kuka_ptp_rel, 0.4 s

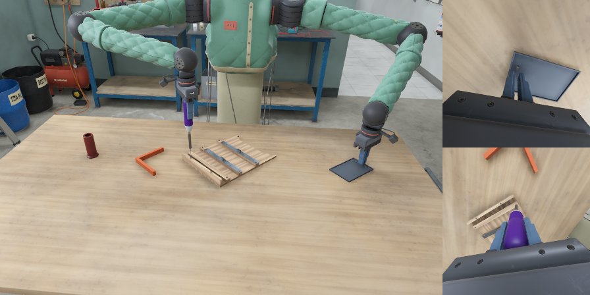R joints 88 48 -97 119 -95 83 -49, 666 -162 201, 0 0 -100, -86 -50 0, 33. L joints 69 74 -92 105 78 -70 -104, 658 532 27, -1 0 -100, 68 -74 -1, 8. Torso joints 701. Base. Camera 1798 81 760, -85 -9 -53, -10 99 0

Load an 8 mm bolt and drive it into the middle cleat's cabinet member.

R: PTP_REL {A1 -0.17, A2 -0.29, A3 -0.29, A4 -0.27, A5 -0.45, A6 0.20, A7 0.07}
R: GRIP(0.0)
L: GRIP(8.8)
